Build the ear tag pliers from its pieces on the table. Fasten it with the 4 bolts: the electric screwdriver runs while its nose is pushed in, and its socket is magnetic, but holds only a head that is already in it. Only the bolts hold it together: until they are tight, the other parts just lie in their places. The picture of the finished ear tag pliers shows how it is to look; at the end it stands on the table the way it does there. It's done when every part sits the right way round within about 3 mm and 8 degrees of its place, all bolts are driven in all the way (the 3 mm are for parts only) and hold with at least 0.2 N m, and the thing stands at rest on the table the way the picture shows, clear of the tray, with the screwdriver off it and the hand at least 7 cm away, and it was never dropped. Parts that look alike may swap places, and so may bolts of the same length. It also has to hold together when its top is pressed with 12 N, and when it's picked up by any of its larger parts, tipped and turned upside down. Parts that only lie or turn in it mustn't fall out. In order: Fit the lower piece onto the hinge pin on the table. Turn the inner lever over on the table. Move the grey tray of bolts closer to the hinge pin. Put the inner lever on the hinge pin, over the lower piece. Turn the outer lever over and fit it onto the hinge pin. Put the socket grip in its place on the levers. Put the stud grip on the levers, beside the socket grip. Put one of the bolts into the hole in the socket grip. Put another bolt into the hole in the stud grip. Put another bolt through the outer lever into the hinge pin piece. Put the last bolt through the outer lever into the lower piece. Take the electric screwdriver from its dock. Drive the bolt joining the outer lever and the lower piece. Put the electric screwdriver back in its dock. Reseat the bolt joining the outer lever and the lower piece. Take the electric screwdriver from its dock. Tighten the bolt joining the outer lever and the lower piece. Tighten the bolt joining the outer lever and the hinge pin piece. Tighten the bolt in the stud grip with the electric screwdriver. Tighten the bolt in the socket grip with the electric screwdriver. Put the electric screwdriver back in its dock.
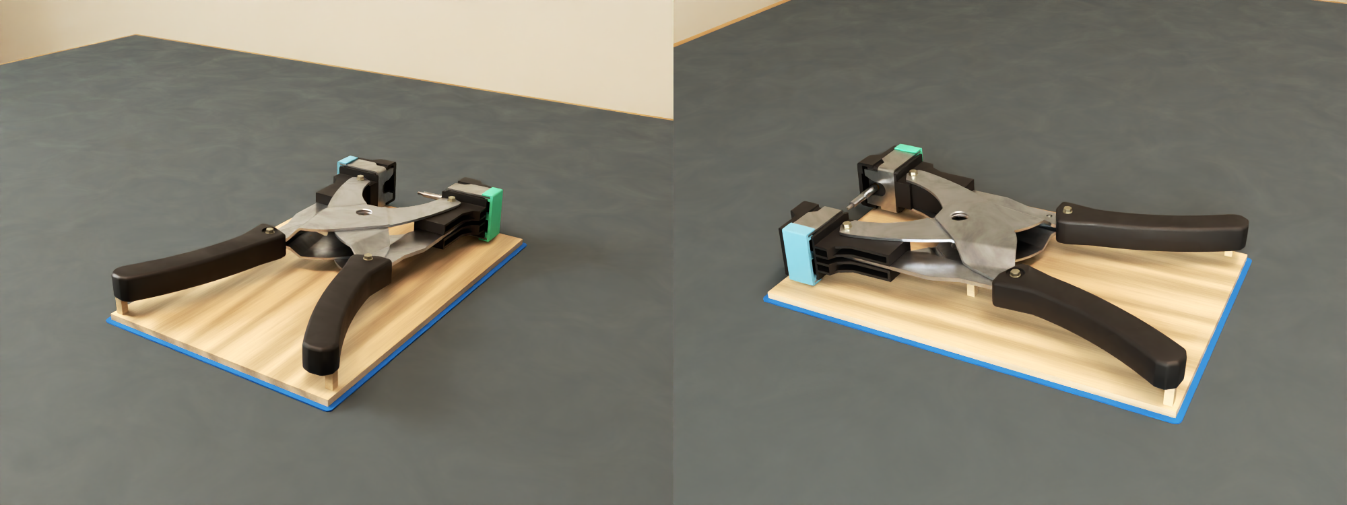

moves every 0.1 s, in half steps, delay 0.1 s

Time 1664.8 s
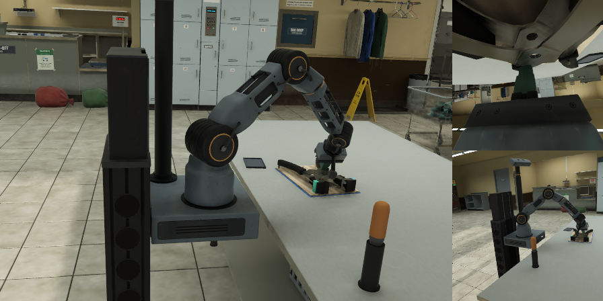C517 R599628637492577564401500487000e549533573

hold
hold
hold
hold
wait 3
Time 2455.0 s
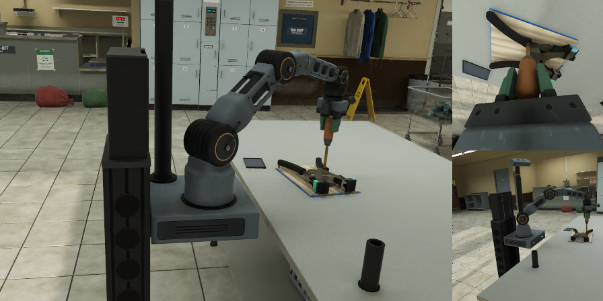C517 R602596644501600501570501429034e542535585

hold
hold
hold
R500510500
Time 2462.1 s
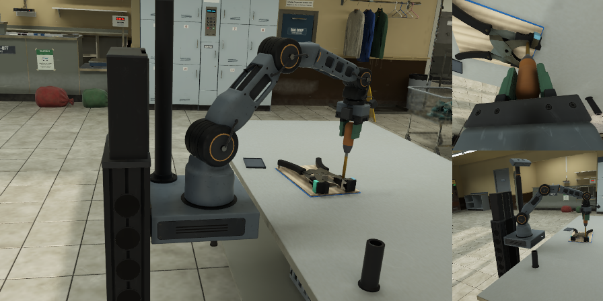C517 R612594614500600501570501429034e542525569

hold
hold
hold
hold
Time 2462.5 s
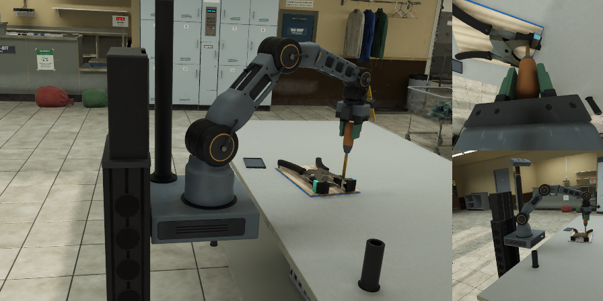C517 R612594614500600501570501429034e542525569

hold
hold
hold
hold
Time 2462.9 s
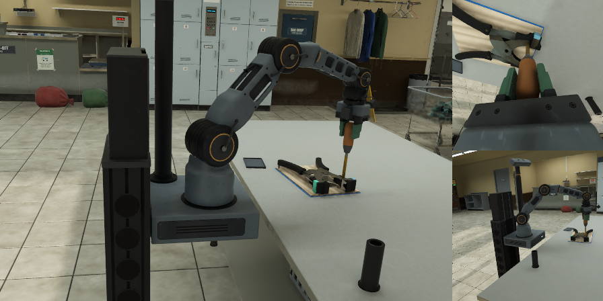C517 R612594614500600501570501429034e542525569

hold
hold
hold
hold
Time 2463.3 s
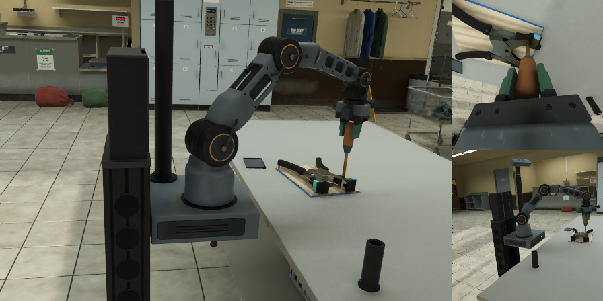C517 R612594614500600501570501429034e542525569

hold
hold
hold
hold
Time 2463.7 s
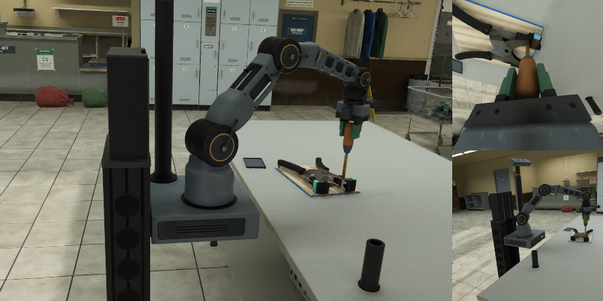C517 R612594614500600501570501429034e542525569

hold
hold
hold
hold
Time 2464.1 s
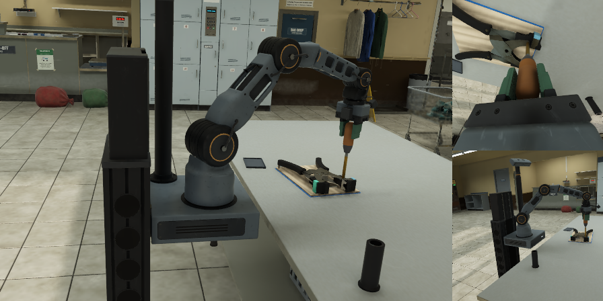C517 R612594614500600501570501429034e542525569

hold
hold
hold
hold
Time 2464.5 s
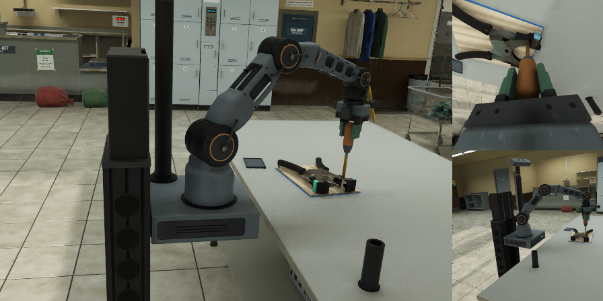C517 R612594614500600501570501429034e542525569

hold
hold
hold
hold
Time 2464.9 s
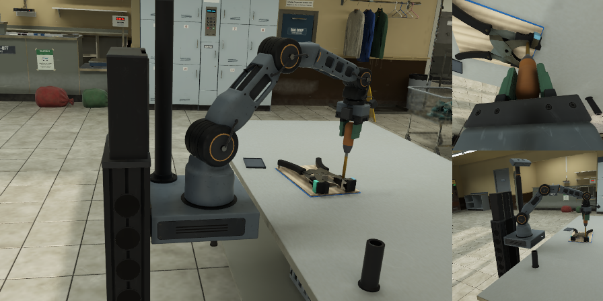C517 R612594614500600501570501429034e542525569

hold
hold
hold
hold
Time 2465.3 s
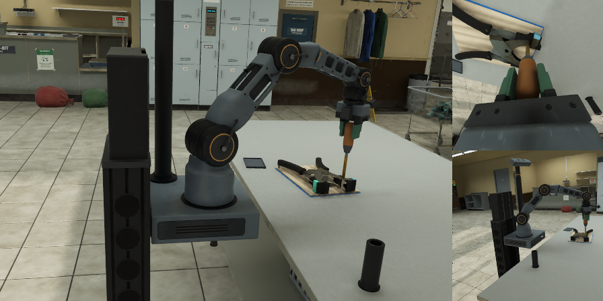C517 R612594614500600501570501429034e542525569

hold
hold
hold
hold
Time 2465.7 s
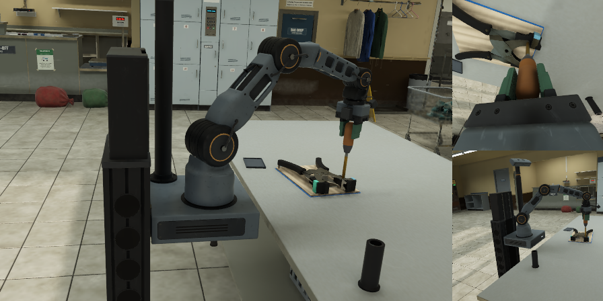C517 R612594614500600501570501429034e542525569

hold
hold
hold
hold
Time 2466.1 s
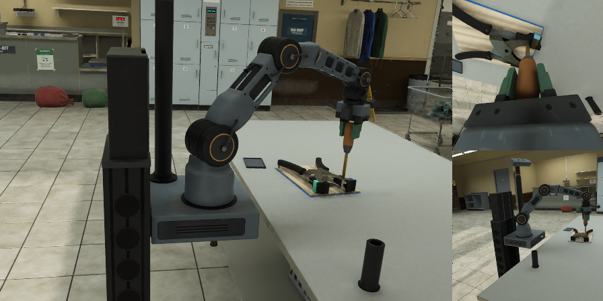C517 R612594614500600501570501429034e542525569

hold
hold
hold
hold
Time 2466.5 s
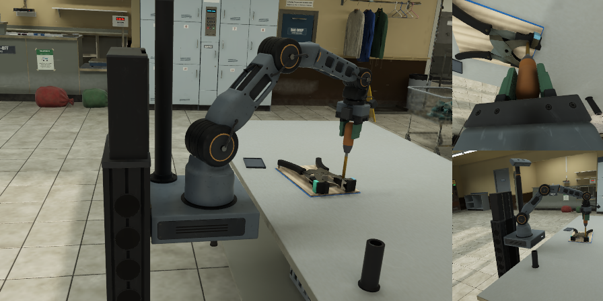C517 R612594614500600501570501429034e542525569

hold
hold
hold
hold
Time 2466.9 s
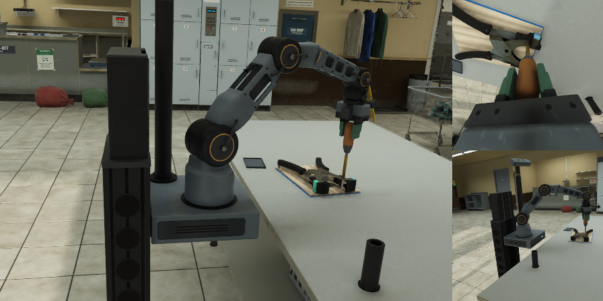C517 R612594614500600501570501429034e542525569

hold
hold
hold
hold
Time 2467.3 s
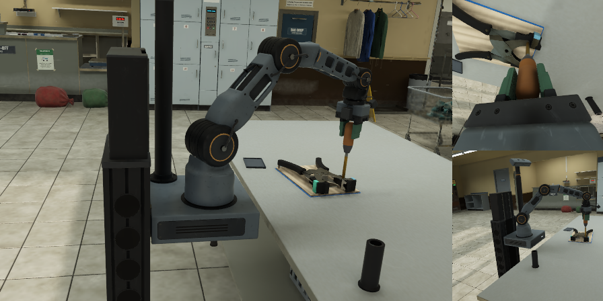C517 R612594614500600501570501429034e542525569

hold
hold
hold
hold
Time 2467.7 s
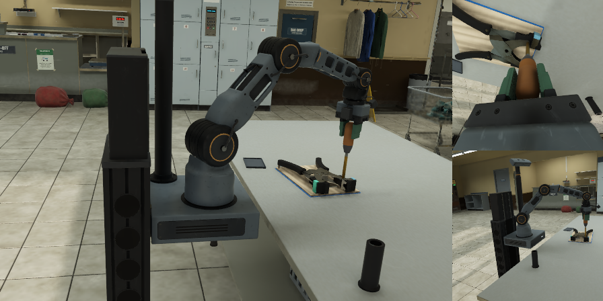C517 R612594614500600501570501429034e542525569

hold
hold
hold
hold
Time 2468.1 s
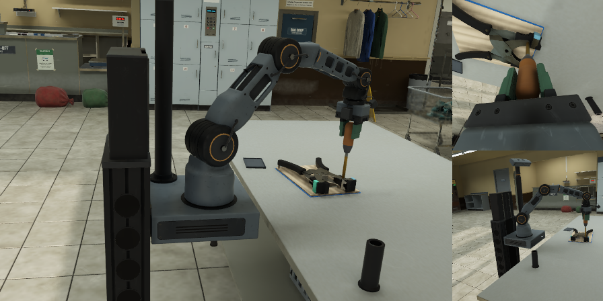C517 R612594614500600501570501429034e542525569

hold
hold
hold
hold
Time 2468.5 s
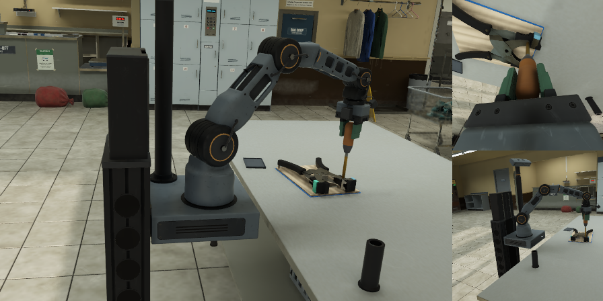C517 R612594614500600501570501429034e542525569

hold
hold
hold
hold
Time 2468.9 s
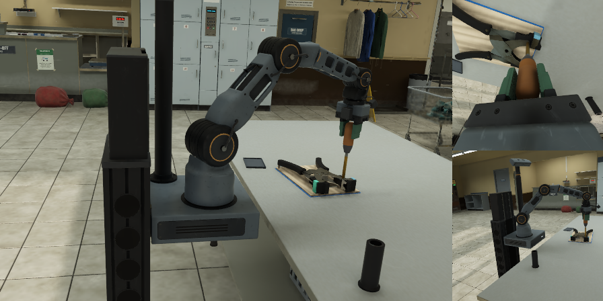C517 R612594614500600501570501429034e542525569

hold
hold
hold
hold
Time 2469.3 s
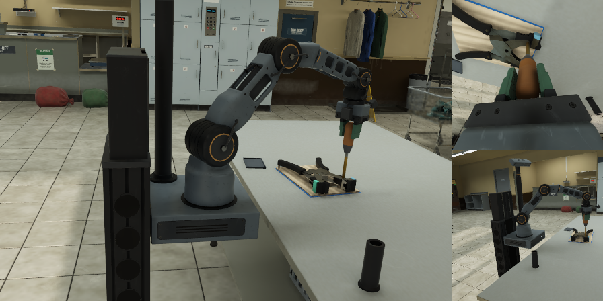C517 R612594614500600501570501429034e542525569

hold
hold
hold
hold
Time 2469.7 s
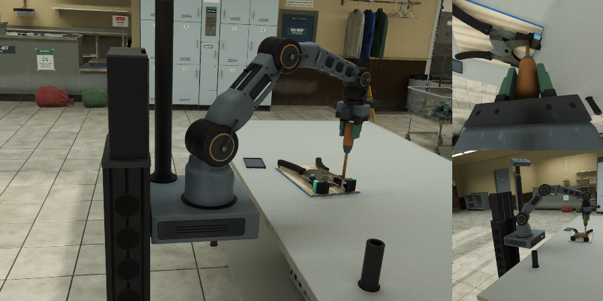C517 R612594614500600501570501429034e542525569

hold
hold
hold
hold
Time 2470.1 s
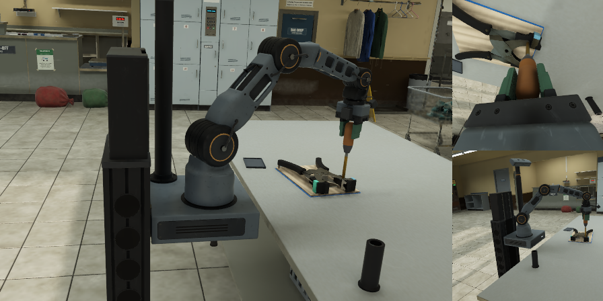C517 R612594614500600501570501429034e542525569

hold
hold
hold
hold
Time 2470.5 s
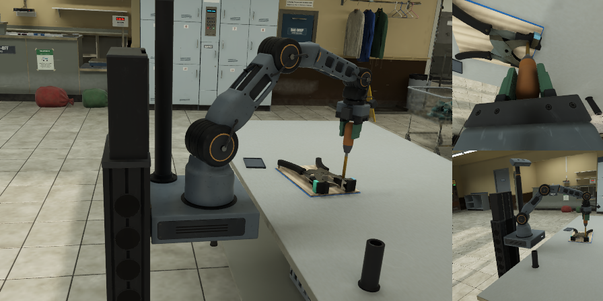C517 R612594614500600501570501429034e542525569

hold
hold
hold
hold
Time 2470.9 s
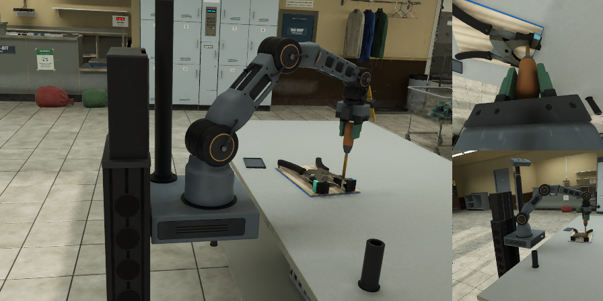C517 R612594614500600501570501429034e542525569

hold
hold
hold
hold
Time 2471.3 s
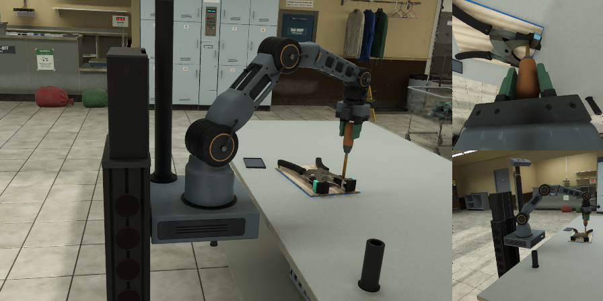C517 R612594614500600501570501429034e542525569

hold
R500500500
R500506498
R500510498
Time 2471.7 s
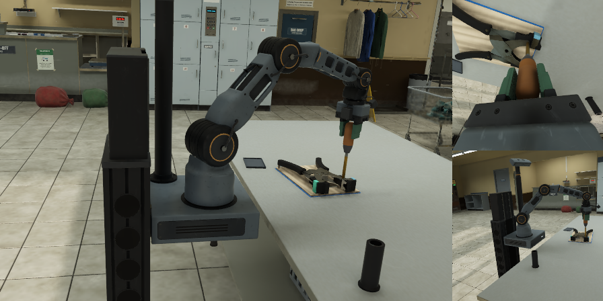C517 R612594614500600501570501429034e542525569

R500514498
hold
hold
hold
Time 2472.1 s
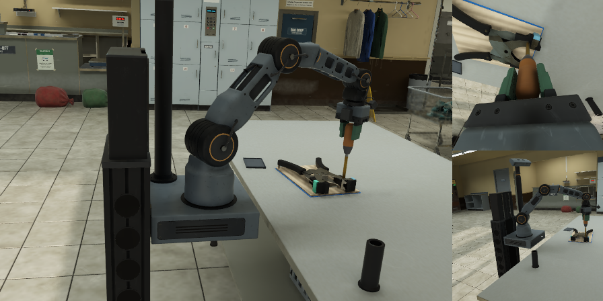C517 R612594613501600501570500429034e542525569

R500510502
R502512500
hold
hold
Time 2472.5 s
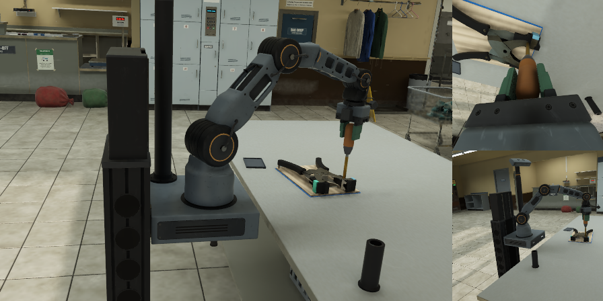C517 R612594613500600500570500429034e543525569

hold
hold
hold
R500512500
